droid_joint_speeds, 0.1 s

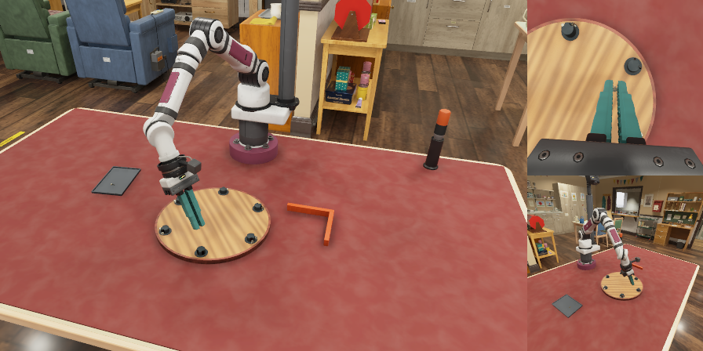R joints 11 49 85 19 55 69, 495 4 68, 14 38 -91, 88 -46 -6, 6. Camera 1225 368 724, -81 -22 -54, -27 96 1

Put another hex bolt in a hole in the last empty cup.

[-0.45, 0.22, -0.65, -1.18, 0.29, 1.41, 1.00]
